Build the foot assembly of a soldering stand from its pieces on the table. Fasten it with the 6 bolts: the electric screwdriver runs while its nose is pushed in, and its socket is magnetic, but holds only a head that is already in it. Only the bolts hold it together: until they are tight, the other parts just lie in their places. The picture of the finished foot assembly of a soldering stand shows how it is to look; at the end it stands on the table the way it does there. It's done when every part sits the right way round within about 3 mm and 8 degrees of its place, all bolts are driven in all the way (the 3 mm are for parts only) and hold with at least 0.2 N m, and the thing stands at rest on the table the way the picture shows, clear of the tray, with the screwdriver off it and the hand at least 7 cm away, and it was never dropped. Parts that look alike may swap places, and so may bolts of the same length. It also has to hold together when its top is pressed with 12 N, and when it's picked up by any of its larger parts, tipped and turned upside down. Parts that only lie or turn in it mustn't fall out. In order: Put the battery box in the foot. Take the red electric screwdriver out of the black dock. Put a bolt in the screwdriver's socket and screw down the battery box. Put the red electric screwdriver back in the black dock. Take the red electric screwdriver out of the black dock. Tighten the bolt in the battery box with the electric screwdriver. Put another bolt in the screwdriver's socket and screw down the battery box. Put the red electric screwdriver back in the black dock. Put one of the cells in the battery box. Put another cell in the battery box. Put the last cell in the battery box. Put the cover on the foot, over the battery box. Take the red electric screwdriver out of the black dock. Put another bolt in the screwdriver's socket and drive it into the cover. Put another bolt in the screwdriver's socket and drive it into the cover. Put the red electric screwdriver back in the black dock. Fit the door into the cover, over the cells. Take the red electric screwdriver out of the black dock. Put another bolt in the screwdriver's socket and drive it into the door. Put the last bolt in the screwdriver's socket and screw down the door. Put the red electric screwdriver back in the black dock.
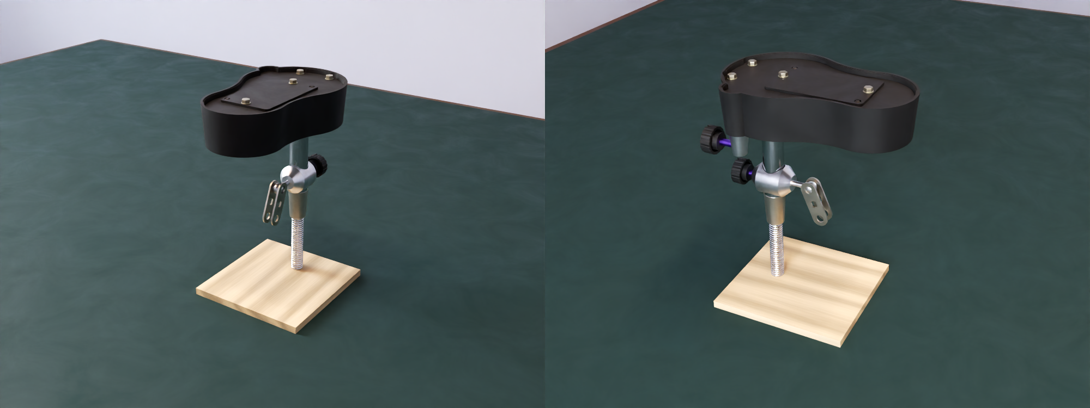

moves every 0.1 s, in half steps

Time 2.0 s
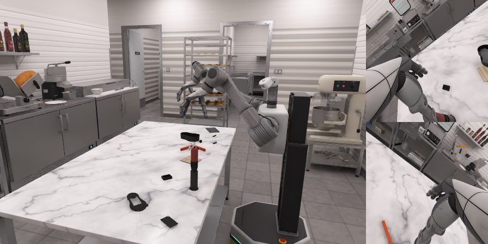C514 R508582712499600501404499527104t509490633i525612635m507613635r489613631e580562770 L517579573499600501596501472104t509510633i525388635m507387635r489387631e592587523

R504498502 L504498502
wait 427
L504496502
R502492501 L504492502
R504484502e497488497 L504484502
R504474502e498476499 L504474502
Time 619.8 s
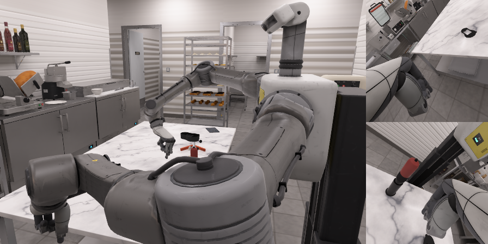C514 R481626546492599488579499439000t523548587i519552634m507547580r489544571e533526579 L431611380499600502562502422000t522453587i519449634m507453580r489457571e514544305

R502554501e499562497 L502554501e495562502
R504556500e499564497 L504556500e495564502
R502544501e498552495 L503544499
R504532502 L502532501
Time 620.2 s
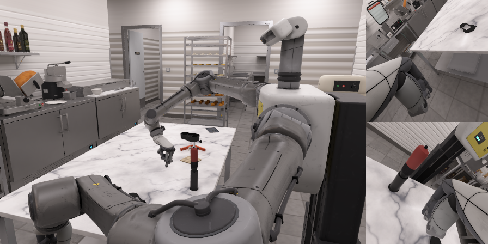C514 R481637546492599488579499439000t523548587i519552634m507547580r489544571e533537579 L431623379499600502562502422000t522453587i519449634m507453580r489457571e514555305

R504516502e498524495 L502514501
hold
hold
hold
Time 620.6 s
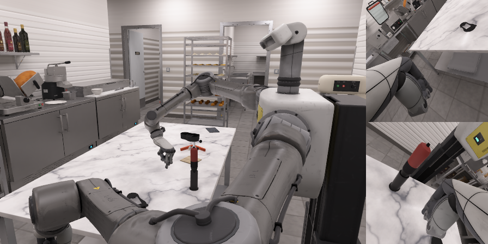C514 R481638546492599488579499439000t523548587i519552634m507547580r489544571e533539579 L431624379499600502562502422000t522453587i519449634m507453580r489457571e514558305

hold
hold
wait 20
Rt500500502i500502501
Rt498499517i498516504
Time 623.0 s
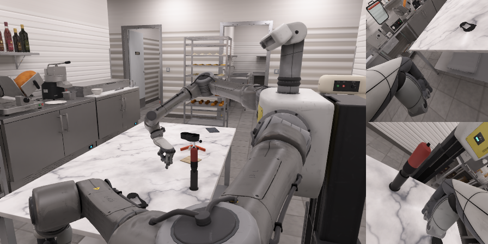C514 R481638546492599488579499439000t522548588i518554635m507547580r489544571e533540579 L431624379499600502562502422000t522453587i519449634m507453580r489457571e514558305

Rt494484539i497537504
Rt489455543i498550500
Rt489449527i500543496
Rt493460507
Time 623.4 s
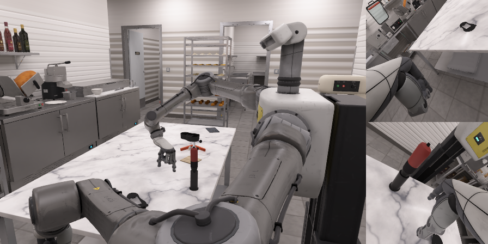C514 R481638546492599488579499439060t510501635i516607636m507547580r489544571e533540579 L431624379499600502562502422000t522453587i519449634m507453580r489457571e514558305

Rt497482498
Rt499493498
hold
Rt500499500
